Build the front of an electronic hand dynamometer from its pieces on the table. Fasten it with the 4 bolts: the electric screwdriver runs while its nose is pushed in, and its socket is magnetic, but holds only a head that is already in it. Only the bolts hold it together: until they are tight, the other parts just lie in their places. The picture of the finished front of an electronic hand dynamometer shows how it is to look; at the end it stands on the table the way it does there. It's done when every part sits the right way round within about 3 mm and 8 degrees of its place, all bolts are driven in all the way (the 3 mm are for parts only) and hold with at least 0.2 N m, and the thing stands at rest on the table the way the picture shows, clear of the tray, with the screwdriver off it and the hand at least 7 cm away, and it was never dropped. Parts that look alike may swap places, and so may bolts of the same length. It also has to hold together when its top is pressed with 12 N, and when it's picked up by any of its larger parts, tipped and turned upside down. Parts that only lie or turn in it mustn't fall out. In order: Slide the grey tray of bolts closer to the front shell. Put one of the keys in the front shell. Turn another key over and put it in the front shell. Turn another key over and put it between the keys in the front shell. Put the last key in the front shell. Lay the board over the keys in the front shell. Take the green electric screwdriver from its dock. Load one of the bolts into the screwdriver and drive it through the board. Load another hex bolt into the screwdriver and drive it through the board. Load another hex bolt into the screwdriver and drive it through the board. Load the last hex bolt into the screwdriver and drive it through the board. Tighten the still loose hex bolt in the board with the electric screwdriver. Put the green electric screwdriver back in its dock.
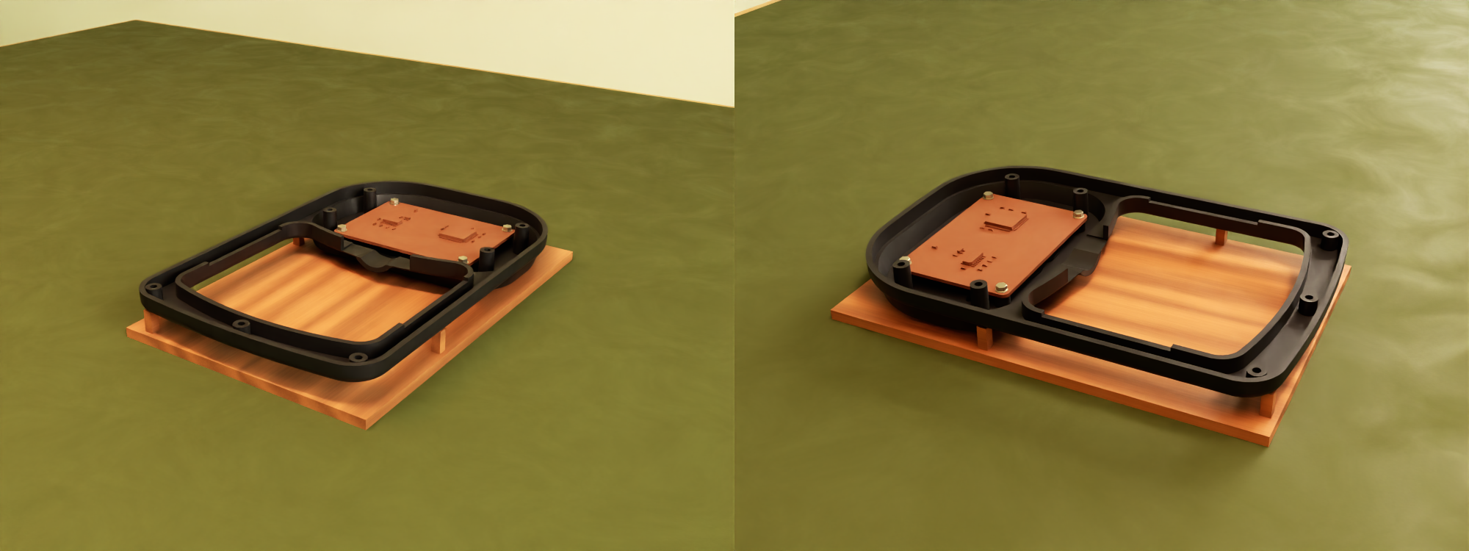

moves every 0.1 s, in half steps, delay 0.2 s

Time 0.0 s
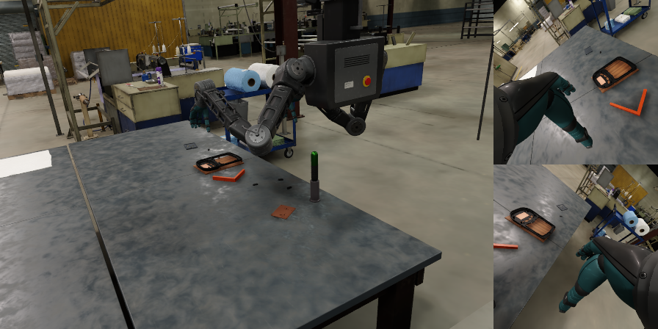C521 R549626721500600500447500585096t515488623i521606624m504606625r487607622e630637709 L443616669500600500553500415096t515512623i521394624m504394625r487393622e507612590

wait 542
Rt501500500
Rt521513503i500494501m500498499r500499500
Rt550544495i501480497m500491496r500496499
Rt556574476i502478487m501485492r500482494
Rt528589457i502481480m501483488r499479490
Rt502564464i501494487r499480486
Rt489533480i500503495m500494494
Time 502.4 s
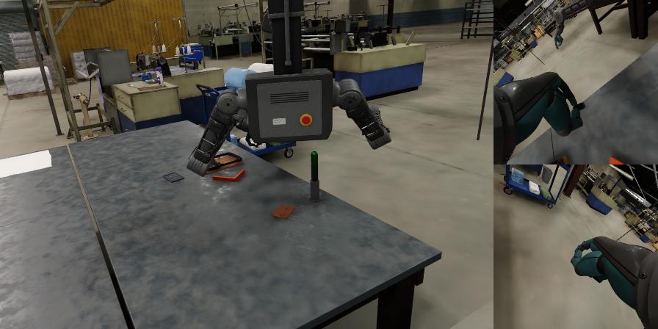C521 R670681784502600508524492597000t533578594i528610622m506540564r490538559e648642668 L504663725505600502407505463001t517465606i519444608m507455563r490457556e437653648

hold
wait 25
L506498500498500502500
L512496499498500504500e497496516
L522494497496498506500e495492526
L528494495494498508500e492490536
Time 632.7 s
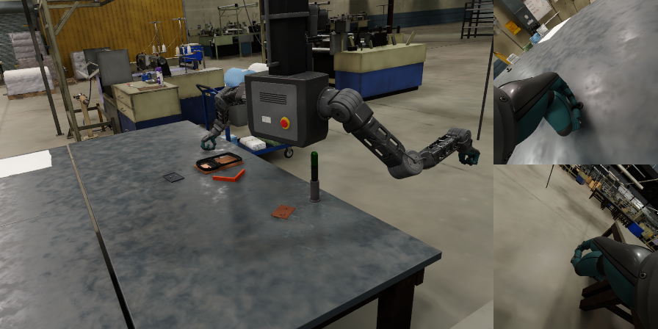C521 R743681645507600504586492551000t533578594i528610622m506540564r490538559e645643579 L425699825495600501600505501003t517467606i518442608m506457574r490460566e468600751

Lm500500497r500500497
Lm500500497r500500497
Lm500500497r500500497
Lm500500497r500499498
Lr500499498
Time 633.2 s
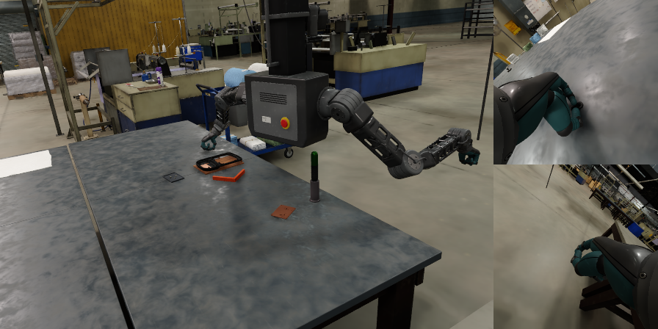C521 R743681645507600504586492551000t533578594i528610622m506540564r490538559e644643579 L425698825495600501600505501001t518466605i519443608m506456569r490460561e468600751

Lm500499498r500499499
Lr500499499
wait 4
L500498500
L500494500
L502488500t500497499i500504498
L500482500t500496499i500504498
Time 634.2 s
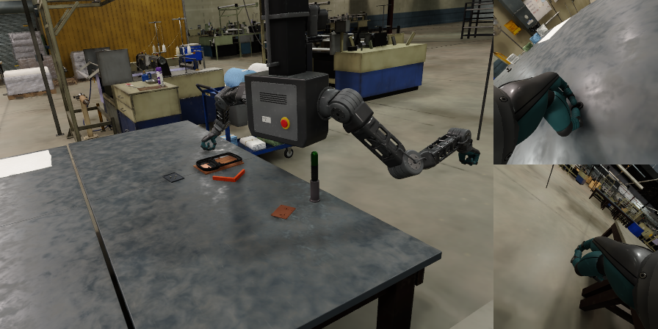C521 R743681645507600504586492551000t533578594i528610622m506540564r490538559e644643579 L425698825495600501600505501001t518465605i519443608m506455566r490458558e467600751

L498476502i500505498m500500499r500499499
L498478500m500500498r500499498
L500486500t501495498
Lm500500498
Lr500500499
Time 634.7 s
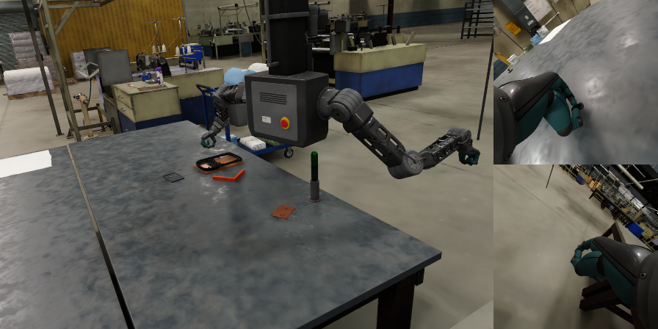C521 R743681645507600504586492551000t533578594i528610622m506540564r490538559e644643579 L425694825495600501600505500001t518466606i519444608m506455565r490457557e464596750

hold
Lt500495498
hold
hold
hold
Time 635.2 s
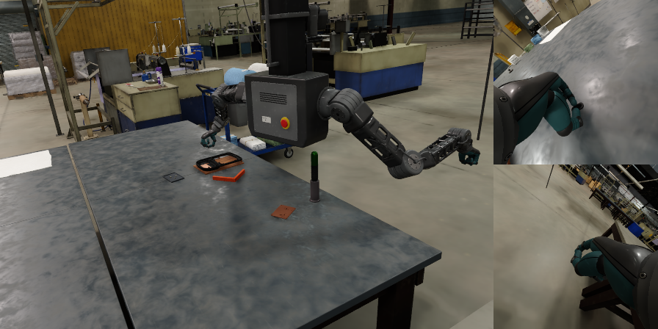C521 R743681645507600504586492551000t533578594i528610622m506540564r490538559e645643579 L425693825495600501600505501001t518466606i519444608m506455563r490457556e464596749

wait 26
Li501504498
hold
hold
hold
hold
hold
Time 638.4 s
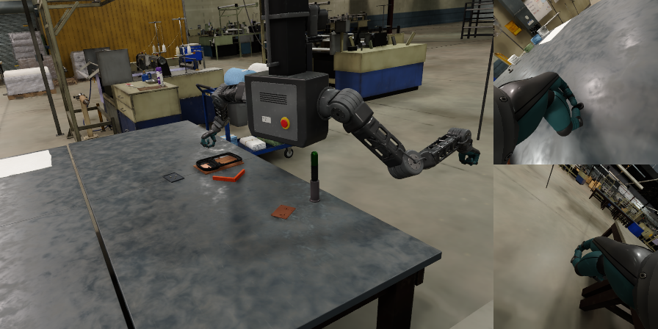C521 R743681645507600504586492551000t533578594i528610622m506540564r490538559e644643579 L425693825495600501600505501001t518465606i519444608m506455563r490457556e464596749

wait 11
Lt501495497
hold
hold
hold
hold
hold
hold
hold
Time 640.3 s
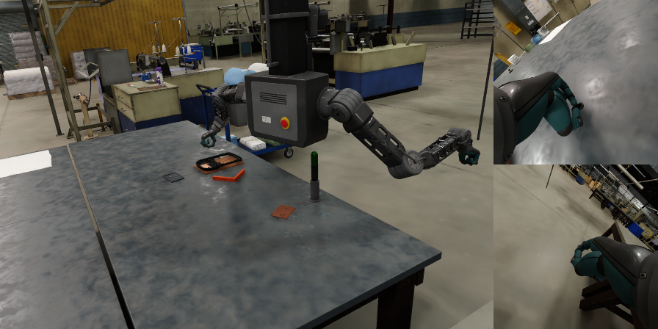C521 R743681645507600504586492551000t533578594i528610622m506540564r490538559e644643579 L425693825495600501600505501001t518465606i519444608m506455563r490457556e464596749

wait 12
Lt500496498
hold
hold
Lt501495498
hold
hold
hold
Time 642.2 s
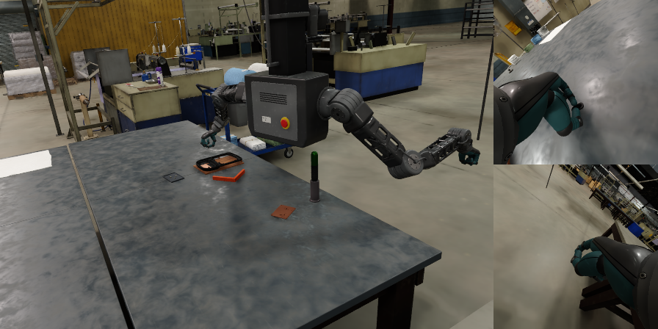C521 R743681645507600504586492551000t533578594i528610622m506540564r490538559e644643579 L425693825495600501600505501001t518465606i519444608m506455563r490457556e464596749

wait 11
L500488500
L500470500
L498460500
L498462500
L498474498
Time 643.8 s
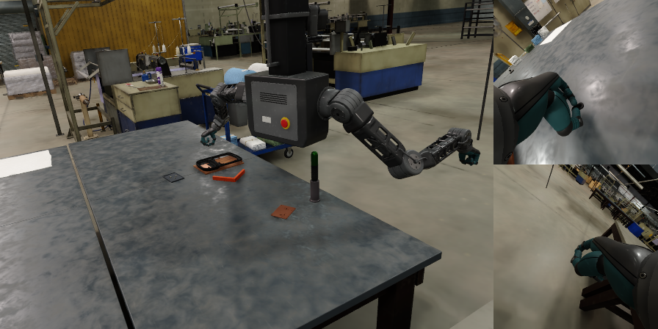C521 R743681645507600504586492551000t533578594i528610622m506540564r490538559e644643579 L425689825495600501600505501001t518465606i519444608m506455563r490457556e462594748

hold
hold
hold
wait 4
B500500502
B502500510
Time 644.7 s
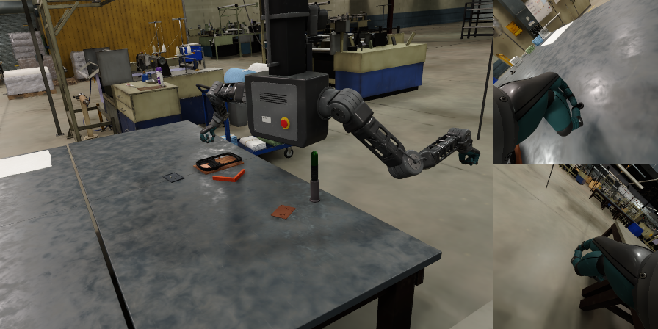C521 R743681645507600504586492551000t533578594i528610622m506540564r490538559e644643579 L425685825495600501600505501001t518465606i519444608m506455563r490457556e458591746

B505499523
L500498502 B508498538
B511497552
B513496563
B515495570
